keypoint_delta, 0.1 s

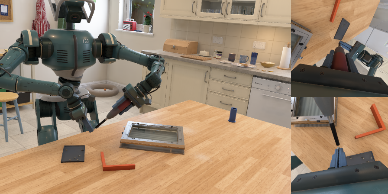R -216 518 1206, 50 87 7, 15 0 -99, 2. L -95 419 1221, -72 68 -11, -62 -71 -34, 35. Base. Camera 614, 2 28 96, 100 -7 0

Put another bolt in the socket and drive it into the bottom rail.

R500499500501500496499500504 L499506501519520511476472488 B500500500
